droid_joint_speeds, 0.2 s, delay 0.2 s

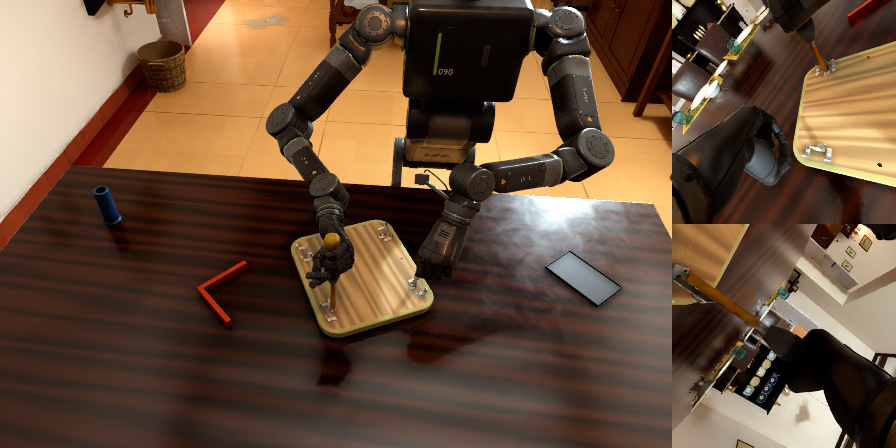R joints 35 41 -40 91 -14 -25 -24, 660 -301 187, 86 -50 -9, 49 87 -6, 0, tips 12 53 118, 19 48 125, 5 37 117, -10 39 73, -22 37 70. L joints 63 10 -71 80 38 -66 37, 543 -69 100, 0 0 -100, -87 50 0, 0, tips 18 -41 106, 20 -51 108, 7 -44 68, -10 -42 60, -21 -40 54. Torso joints 304. Base. Camera 1299 -185 943, -73 -8 -68, -11 99 -1

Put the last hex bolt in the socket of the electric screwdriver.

[-0.02, 0.01, 0.01, 0.03, 0.00, -0.01, 0.01, 1.00, 0.000, 0.000, 0.000, 0.000, 0.000, 0.000, 0.000, 0.000, 0.000, 0.000, 0.000, 0.000, 0.000, 0.000, 0.000, 0.00, 0.00, 0.00, 0.00, 0.00, 0.00, 0.00, 1.00, 0.000, 0.000, 0.000, 0.000, 0.000, 0.000, 0.000, 0.000, 0.000, 0.000, 0.000, 0.000, 0.000, 0.000, 0.000, 0.000, 0.000, 0.000, 0.00]
